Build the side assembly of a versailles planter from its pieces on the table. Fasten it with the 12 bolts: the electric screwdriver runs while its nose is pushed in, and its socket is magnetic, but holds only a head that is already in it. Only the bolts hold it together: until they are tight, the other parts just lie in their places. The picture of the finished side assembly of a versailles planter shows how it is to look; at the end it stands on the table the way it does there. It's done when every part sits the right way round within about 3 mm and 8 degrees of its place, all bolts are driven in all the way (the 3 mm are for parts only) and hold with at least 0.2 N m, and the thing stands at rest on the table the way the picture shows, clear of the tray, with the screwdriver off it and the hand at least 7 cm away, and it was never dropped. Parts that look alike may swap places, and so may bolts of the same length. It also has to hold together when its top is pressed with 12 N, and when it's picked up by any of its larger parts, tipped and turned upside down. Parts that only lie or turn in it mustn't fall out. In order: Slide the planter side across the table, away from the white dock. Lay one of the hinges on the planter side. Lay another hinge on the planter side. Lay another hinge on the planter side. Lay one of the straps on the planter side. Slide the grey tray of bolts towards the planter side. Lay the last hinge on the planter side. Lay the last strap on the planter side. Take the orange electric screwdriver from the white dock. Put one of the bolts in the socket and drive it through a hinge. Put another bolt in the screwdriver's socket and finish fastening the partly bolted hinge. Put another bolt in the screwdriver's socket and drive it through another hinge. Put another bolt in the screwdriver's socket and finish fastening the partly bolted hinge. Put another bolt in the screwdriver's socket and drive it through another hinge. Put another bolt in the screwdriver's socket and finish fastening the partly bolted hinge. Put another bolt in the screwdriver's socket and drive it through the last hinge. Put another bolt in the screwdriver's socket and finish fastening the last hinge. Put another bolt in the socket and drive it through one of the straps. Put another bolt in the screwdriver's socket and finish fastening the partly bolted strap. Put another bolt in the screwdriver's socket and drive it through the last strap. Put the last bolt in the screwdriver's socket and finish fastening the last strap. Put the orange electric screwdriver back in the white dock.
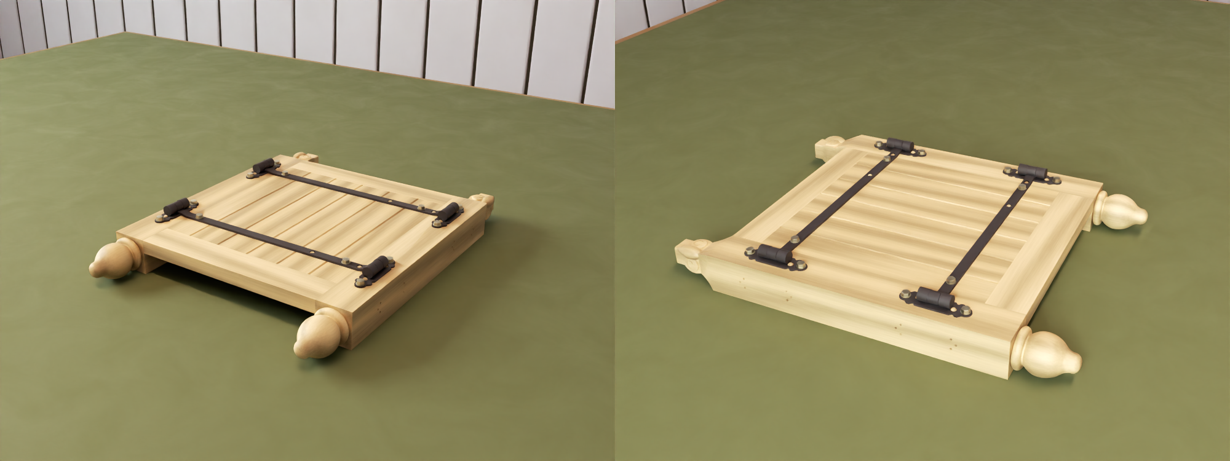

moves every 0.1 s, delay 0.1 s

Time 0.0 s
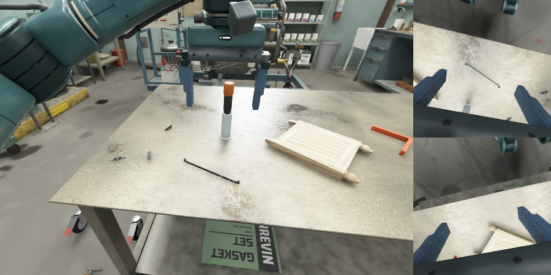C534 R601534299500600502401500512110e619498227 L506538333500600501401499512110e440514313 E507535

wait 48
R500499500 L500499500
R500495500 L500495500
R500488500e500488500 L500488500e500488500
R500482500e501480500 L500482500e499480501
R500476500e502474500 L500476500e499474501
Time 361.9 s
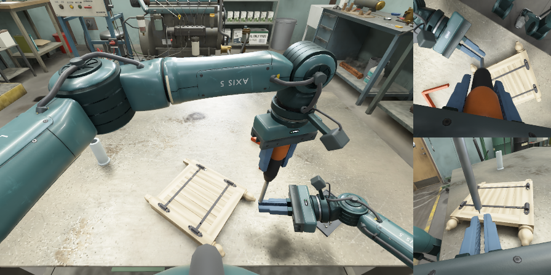C541 R535623320405525518518499598008e614589242 L535581320499600500403499475037e460532310 E500541

R510496498 L493499507
R519494497501499498500 L486499515
R528494497503498495500 L479499523
R536497499506497488500 L473499530
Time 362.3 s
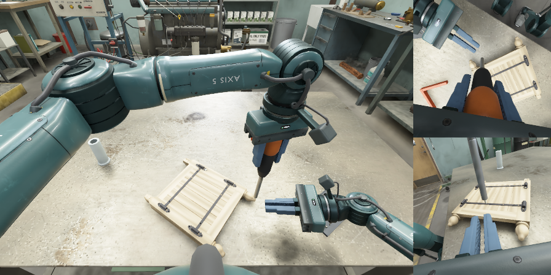C541 R540621319405527518518498598008e616587241 L531581325499600500403499475037e458532311 E500541

R542505503511494479500 L470500533
R547511506515490471500 L469499535
R549514508517486466500 L469499535
R551515509516483463500 L469499535
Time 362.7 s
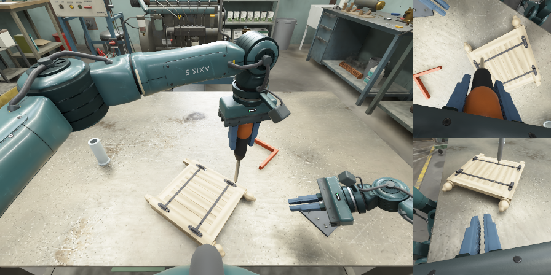C541 R559623321417554515502477597008e624575241 L518581339500600500403500475037e449532312 E500541

R552515510514481463500 L469499534
R553515509512478464500 L469499535
R553514508508476464500 L469500535500500500500
R554513508505475464500 L470503533
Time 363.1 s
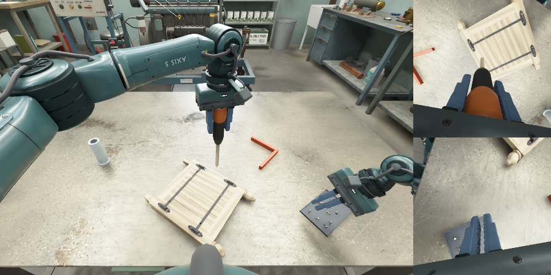C541 R581630324453588509458469585008e627567247 L505581354500600500403500475037e443533313 E500541

R552513508502474466500 L473508529
R544515507500478472500 L477514524
R529519505499485481500 L482518519
R516522502499491490500 L486521516
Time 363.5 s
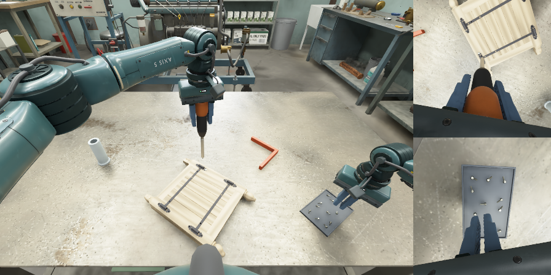C541 R601635328494600502424494564008e625567254 L494586366500600500403500475037e441535313 E500541

R506520501499496496500 L488524513
R502515500 L491523511
R500507500500500499500 L493518509
L495511505
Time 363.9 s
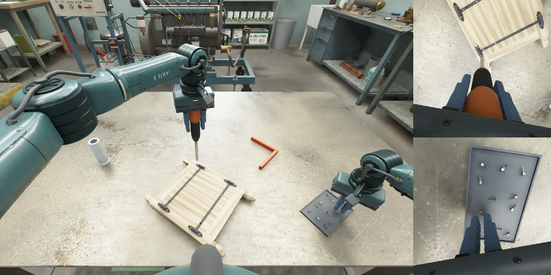C541 R604643328500600501420500560008e623571256 L490596371500600500403500475037e442540313 E500541

L497504502
hold
hold
hold
hold
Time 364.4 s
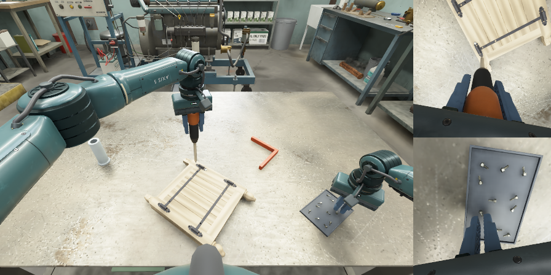C541 R604643328501600501420500560008e623571256 L488598373500600500403500475037e442541313 E500541

hold
hold
hold
hold
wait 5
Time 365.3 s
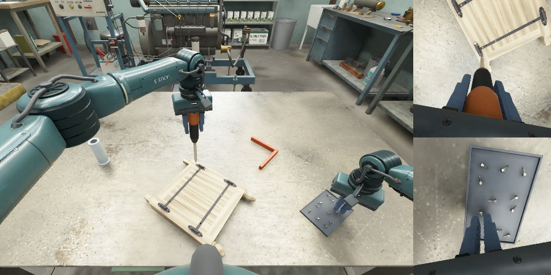C541 R604643328501600501420500560008e623571256 L488598372500600500403500475037e442541313 E500541

hold
hold
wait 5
R500502500 L501501499
R500504501 L502504497
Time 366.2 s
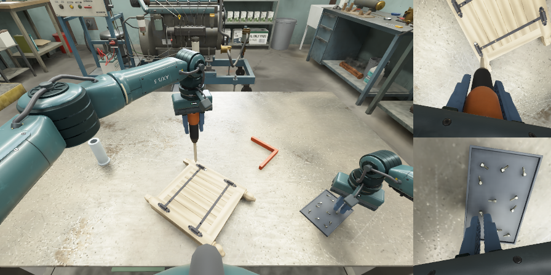C541 R604643328501600501420500560008e623571256 L488598372500600500403500475037e442541313 E500541

R500506501 L502505497
R500506501500500500503 L501505499
R500504500500500500503 L501503499
R500502500501500500497
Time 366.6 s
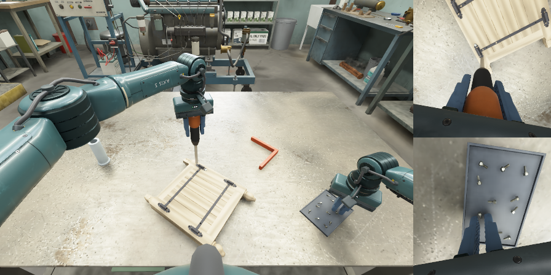C541 R604645328500600501420500560011e622572257 L489601372500600500403500475037e442543313 E500541

R500501499 L501499500
R499501498
R498501498 L500499501
R498501498499500500495 L499499501
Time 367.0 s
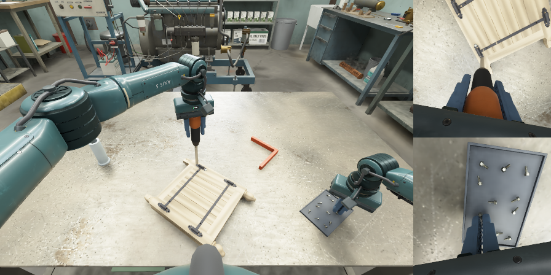C541 R604646328501600502420499560004e622572256 L489601372499600500403499475037e442543313 E500541

L499499500
L499499499
hold
L500499500
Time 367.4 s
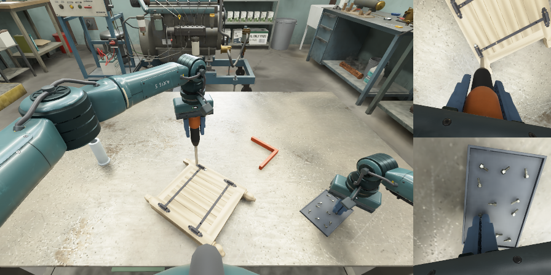C541 R603646328501600501420500560002e622572256 L489601372500600500403500475037e442543313 E500541

L501500500
hold
L500500500
hold
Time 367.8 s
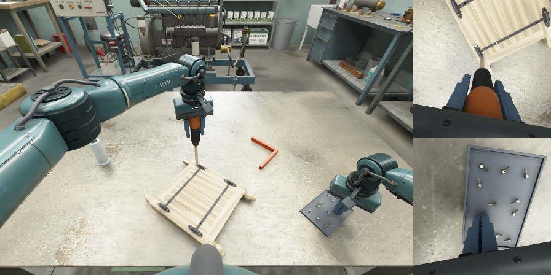C541 R603646328501600501420500560002e622572256 L489601372500600500403500475037e442543313 E500541

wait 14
R500495500 L500501500
R500487500 L500504500
R498476501501502501500 L500506499
R494469501500503502500 L500507499
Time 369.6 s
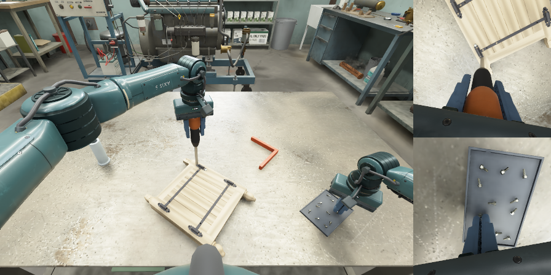C541 R603643328501600501420500560002e623571256 L489602372500600500403500475037e442543313 E500541

R482471503500507505500 L500507500
R467479504501512509500 L500506500
R456488505501516512500
R451494506500518513500
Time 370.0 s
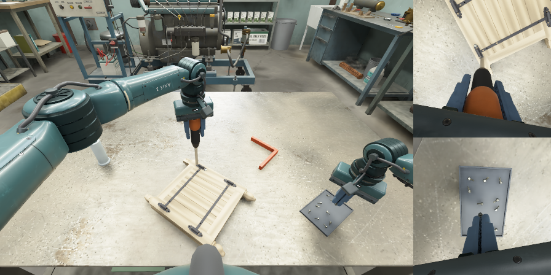C541 R595632329494600503427493568002e624568256 L489603372500600500403500475037e442544313 E500541

R448498506498519514500
R448499507498519515500 L499506500
R447499507497518515500e486522507
R447499507496518515500
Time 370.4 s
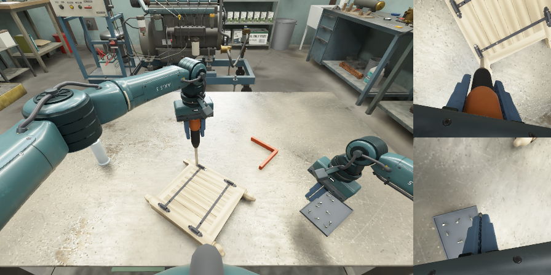C541 R574630332475597506451482585002e620574259 L489603372500600500403500475037e442544313 E500541

R447498507495518515500
R448497507495518515500
R449498506494517515500
R449498506493517516500
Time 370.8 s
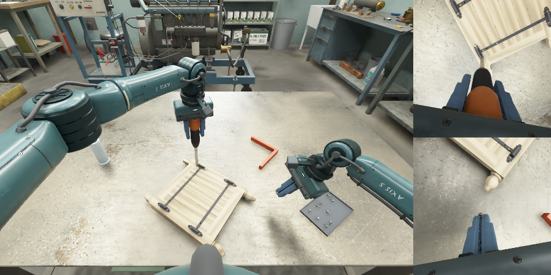C541 R552629334456589509480481596002e613583263 L489603372500600500403500475037e442544313 E500541

R448498506492516516500 L500506500
R448498506491515515500
R451500506492513513500
R455503506494510511500e472519505
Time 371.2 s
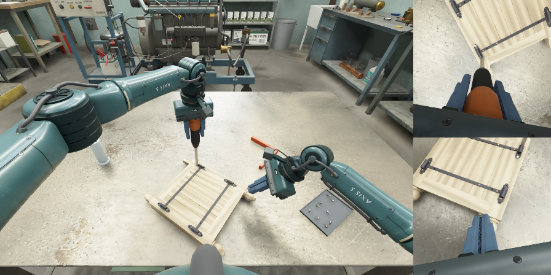C541 R530628337439578511507491599002e603592266 L489603372500600500403500475037e442544313 E500541

R460507506496506507500
R463510506497503504500
R466512507499502502500
R470512506
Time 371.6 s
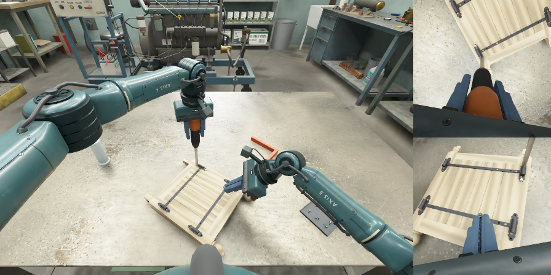C541 R512631339431572512517500598002e592599270 L489603372500600500403500475037e442544313 E500541

R478511505
R488509503 L500506500
R496509501
R499508500
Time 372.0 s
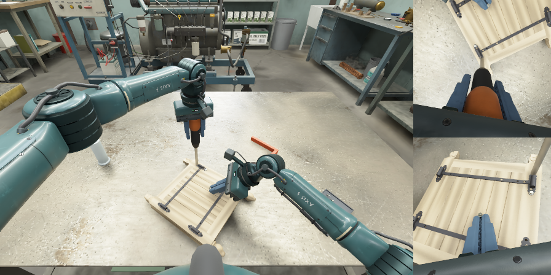C541 R503636341431571513518500598002e584601273 L489603372500600500403500475037e442544313 E500541

R500507500
hold
hold
hold
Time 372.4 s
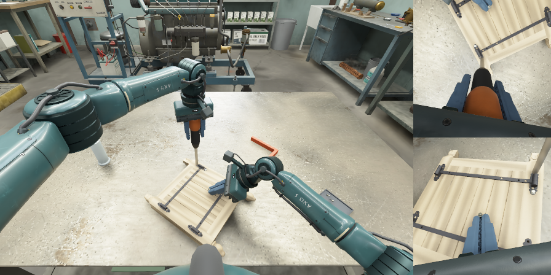C541 R502637342431571513518500598002e584601272 L489603372500600500403500475037e442544313 E500541

hold
hold
hold
hold
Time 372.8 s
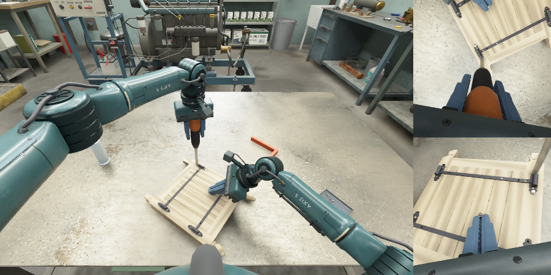C541 R502637342430571513518500598002e584601272 L489603372500600500403500475037e442544313 E500541

hold
hold
hold
hold
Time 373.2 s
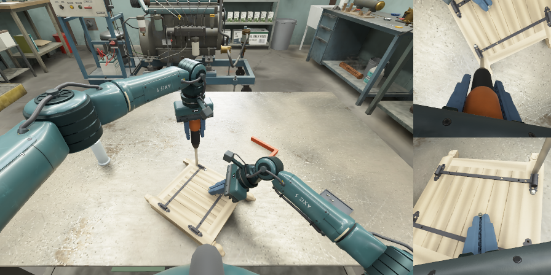C541 R502637342430571513518500598002e584601272 L489603372500600500403500474037e442544313 E500541

hold
hold
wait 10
L500504500
L500500500
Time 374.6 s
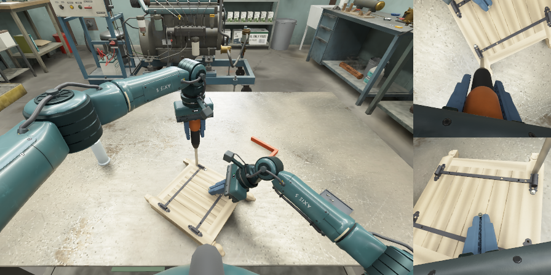C541 R502637342430571513518500598002e584601272 L489603372500600500403500475037e442544313 E500541

L500496500
L500494500
L500490500
L500484500
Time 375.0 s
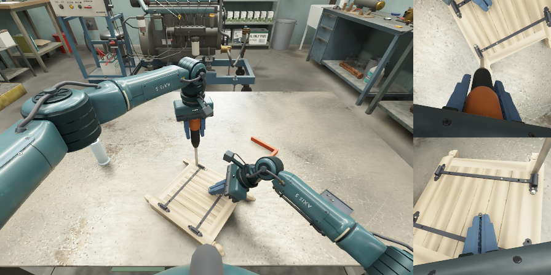C541 R502637341430571513518500598002e584601272 L489602372500600500403500475037e442544313 E500541

R502502499 L501483499
R507499496 L504484496
R514494491500500501500 L508482491
R520487486501500504500 L513475486
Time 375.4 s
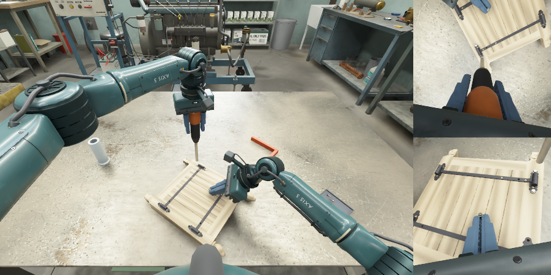C541 R503637340431571513518500598002e585601271 L490596371500600500403500475037e442540313 E500541

R526484482502500508500 L518470480
R531486479502499514500e528500463 L522470475
R534488477503499518500 L526476471
R536489475504500520500 L529484467
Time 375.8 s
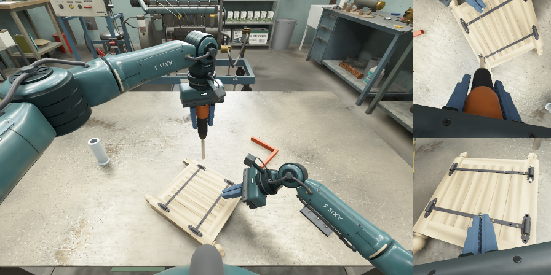C541 R514631333423562515518500598002e596600261 L497585363500600500403500475037e441535313 E500541

R535489475504500521500 L531492465
R532489477503500520500 L531498465
R528491481503500517500 L531501465
R521494486502500512500 L531502465
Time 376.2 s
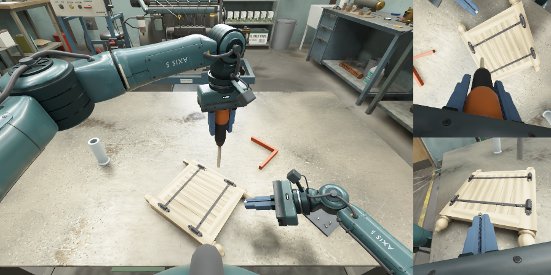C541 R528627323409537517519500598002e604600242 L510581348499600500403499475037e443533313 E500541

R513497492501500508500 L531501464
R505498496 L531501464
R501500499 L530501465
L528501468
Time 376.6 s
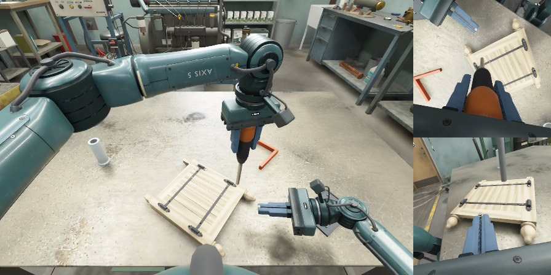C541 R534625319405525518519500598002e604600236 L523582333499600500403499475037e451533312 E500541

L524501472
L517500480
L510500488
L505499495
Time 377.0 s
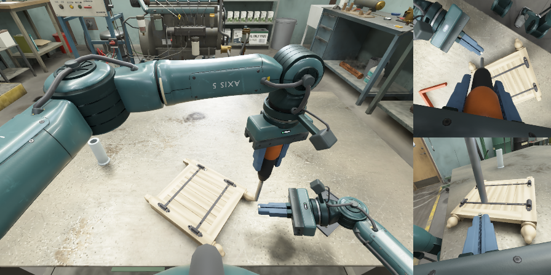C541 R534625319405525518519500598002e604600236 L533582321499600500403499475037e458533311 E500541

hold
L500499500
hold
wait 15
R500499500 L500501499500504500500
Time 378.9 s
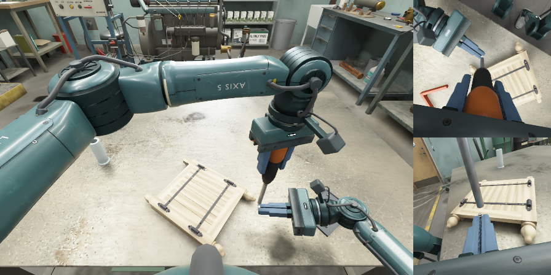C541 R534625319405525518519500598002e604600236 L534582320500600500403499475037e459533310 E500541

R499498501 L500503498500508500500
R499498501 L500504498500509500500
R499498501 L501503499500508500500
L501501500500505500500
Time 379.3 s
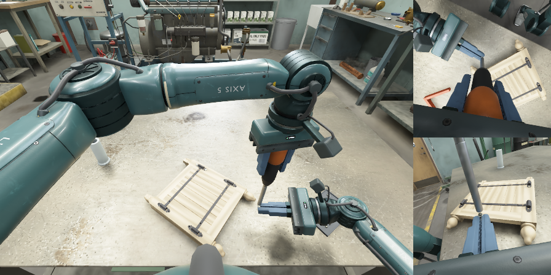C541 R534624319405525518519500598002e604600236 L534584319500600500401500484037e459534310 E500541

hold
hold
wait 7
R501498500
R501496500
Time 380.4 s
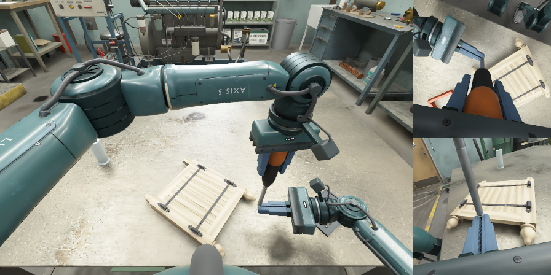C541 R534624319405525518519500598002e604600236 L535584319500600500401500488037e460534310 E500541

hold
hold
R500498500 L499500500500488500500
L499500499500472500500
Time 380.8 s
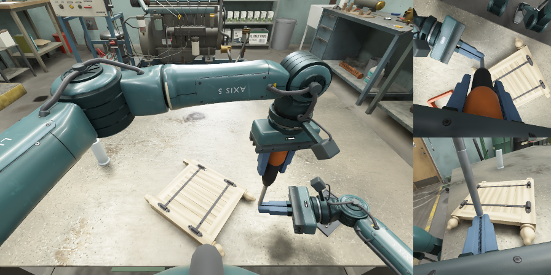C541 R534623319405525518519500598002e605599236 L535584319500600500401500488037e460534310 E500541

L499500499500463500500
L499501499500462500500
L499501500500462500500
L499501500500461500500
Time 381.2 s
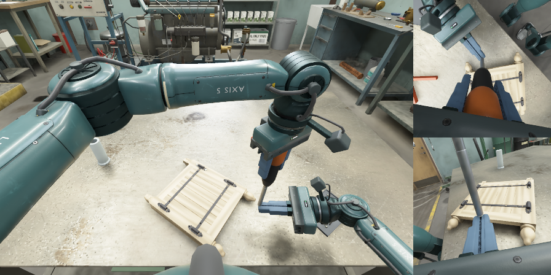C541 R534623319405525518519500598001e605599236 L534584319500600500417500444037e459533310 E500541

L500501499500461500500
L500500499500462500500
L500500499500462500500
L499501499500461500500
